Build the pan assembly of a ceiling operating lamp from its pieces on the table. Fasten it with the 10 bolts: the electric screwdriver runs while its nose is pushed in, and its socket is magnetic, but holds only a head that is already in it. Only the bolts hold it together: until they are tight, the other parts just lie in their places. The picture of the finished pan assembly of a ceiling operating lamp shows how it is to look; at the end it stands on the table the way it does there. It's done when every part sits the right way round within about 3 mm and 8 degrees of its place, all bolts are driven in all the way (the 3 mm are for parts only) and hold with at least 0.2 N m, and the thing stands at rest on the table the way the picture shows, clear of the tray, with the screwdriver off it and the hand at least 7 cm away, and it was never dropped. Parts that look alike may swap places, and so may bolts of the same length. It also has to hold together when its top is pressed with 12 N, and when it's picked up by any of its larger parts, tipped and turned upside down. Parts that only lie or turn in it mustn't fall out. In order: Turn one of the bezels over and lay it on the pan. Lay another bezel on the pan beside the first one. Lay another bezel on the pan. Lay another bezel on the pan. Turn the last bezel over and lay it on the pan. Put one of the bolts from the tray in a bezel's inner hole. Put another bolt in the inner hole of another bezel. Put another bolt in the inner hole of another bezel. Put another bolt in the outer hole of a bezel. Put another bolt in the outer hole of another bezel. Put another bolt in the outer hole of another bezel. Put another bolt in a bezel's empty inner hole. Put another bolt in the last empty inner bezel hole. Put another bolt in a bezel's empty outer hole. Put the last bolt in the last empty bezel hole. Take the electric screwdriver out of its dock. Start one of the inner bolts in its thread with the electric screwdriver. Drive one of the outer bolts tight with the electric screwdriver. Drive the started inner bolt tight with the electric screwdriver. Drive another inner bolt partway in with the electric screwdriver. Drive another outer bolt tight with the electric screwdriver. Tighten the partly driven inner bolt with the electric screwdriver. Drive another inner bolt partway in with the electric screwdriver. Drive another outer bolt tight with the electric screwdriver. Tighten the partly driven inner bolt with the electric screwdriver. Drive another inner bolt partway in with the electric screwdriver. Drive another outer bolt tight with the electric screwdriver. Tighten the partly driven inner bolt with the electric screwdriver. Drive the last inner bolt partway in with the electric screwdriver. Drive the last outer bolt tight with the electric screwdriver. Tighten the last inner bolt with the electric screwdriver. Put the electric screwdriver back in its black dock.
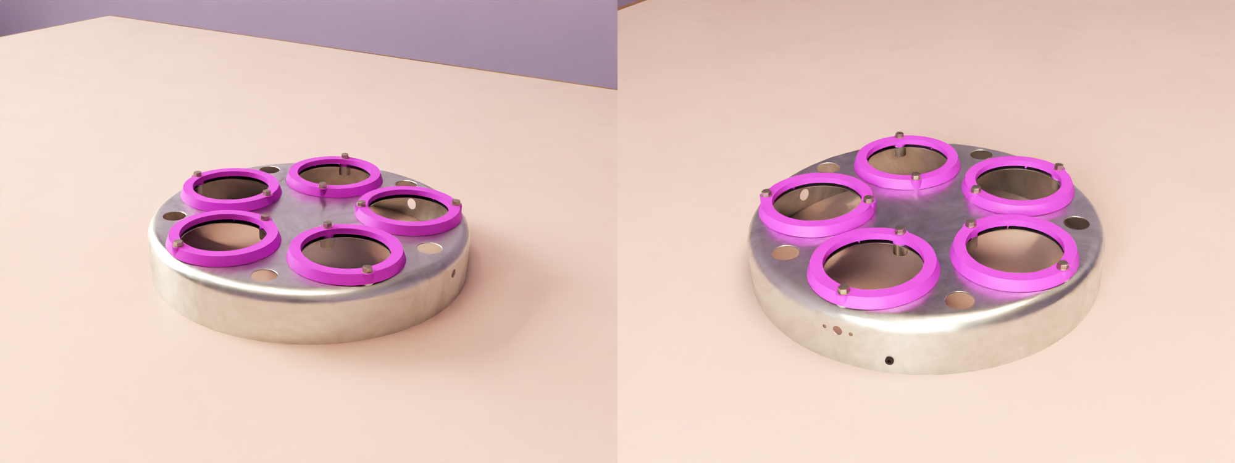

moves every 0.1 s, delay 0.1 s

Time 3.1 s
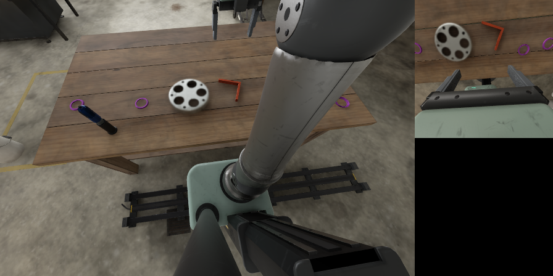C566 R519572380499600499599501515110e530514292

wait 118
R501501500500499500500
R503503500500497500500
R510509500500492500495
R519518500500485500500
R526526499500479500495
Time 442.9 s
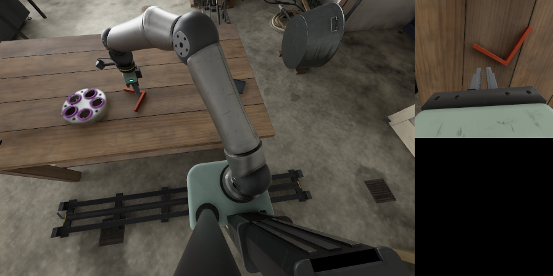C566 R421631373493600496472502596011e496542329

R549500514501527489500
R549500514500527488497
R546500511499526488500
R546502511497526489500
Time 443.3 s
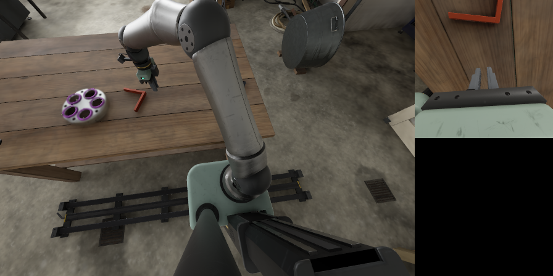C566 R442631378508600497513502599012e499538326

R548501512497527490500
R549500514496527490500
R548499516494527490500
R546499516493527491500
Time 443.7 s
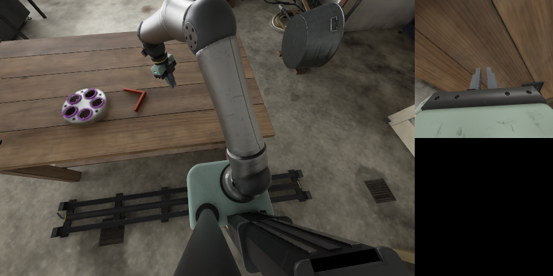C566 R459631383518598488547502588012e502539328

R546499514493526492500
R546498513492526493500
R547497514491527493500
R547499514490527494500
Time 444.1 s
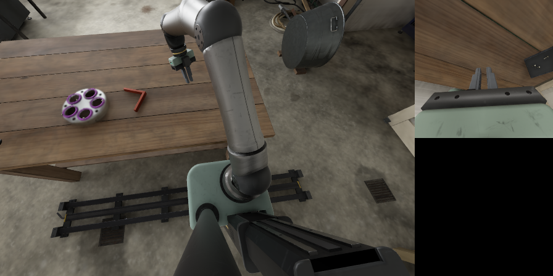C566 R479631390521593469579503561012e507543335

R546502514490526495500
R547506514490526497500
R548509514490526498500
R548512514490525499500
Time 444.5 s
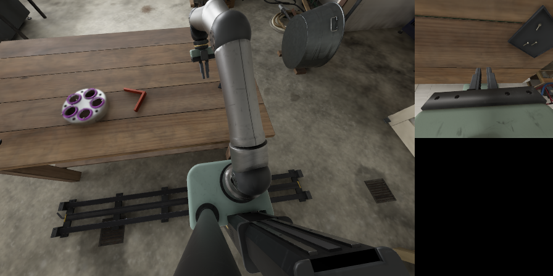C566 R501631398508584446598503519012e519555348

R546514513490525499500
R544515512490524500500
R541516513491523502500
R533517509492520502500
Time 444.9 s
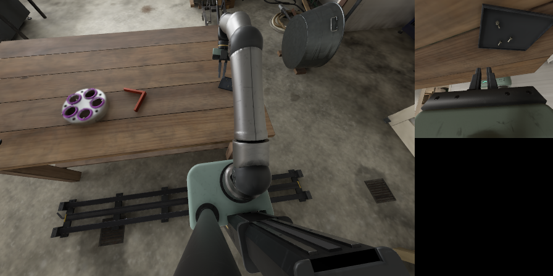C566 R518637404489576436599502485012e529565355

R522519504494514502500
R510519500497508501500
R502519497
R498514496500501500500
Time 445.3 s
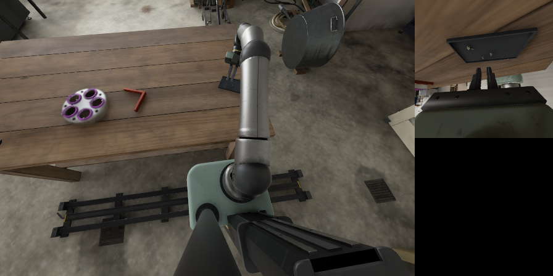C566 R529645407472569434593503463012e540576360

R498509497
hold
hold
hold
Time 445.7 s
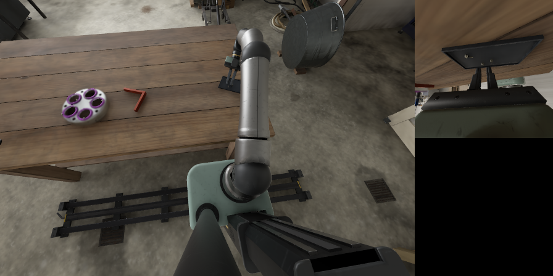C566 R528649406471569434593503462012e540576360

hold
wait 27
R500502500
R499505499500501500500
R499507499
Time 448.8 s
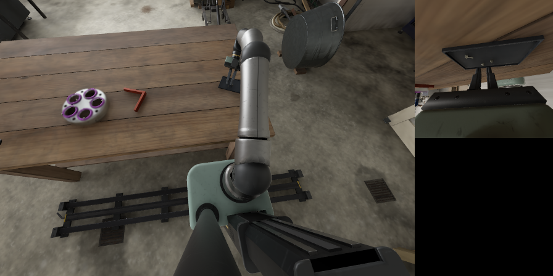C566 R528649406471569434593503462012e540577360

R499507499500501500500
R500507499
R500505499
hold
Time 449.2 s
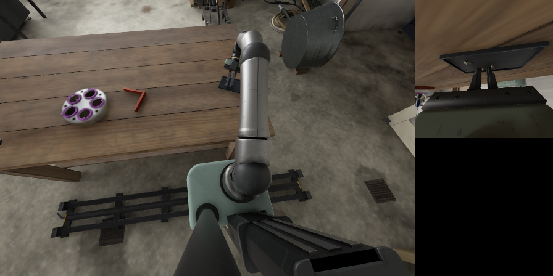C566 R528652405470569434592503461012e540577360

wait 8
R499502499
hold
R499502499
hold
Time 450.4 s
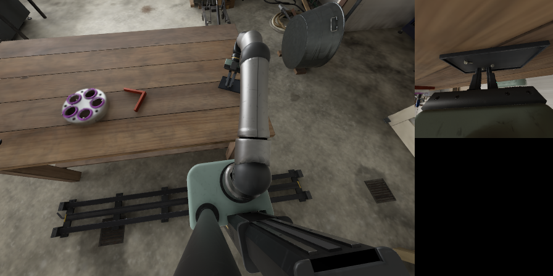C566 R528652405470569434592503461012e540577360

hold
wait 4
R500502500500500500488
hold
hold
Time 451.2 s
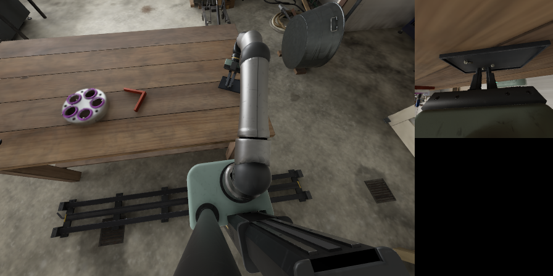C566 R528652405470569434592502461006e540577360

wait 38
R499501500
R499498499
R499490499501500499500
R499480500503500499500
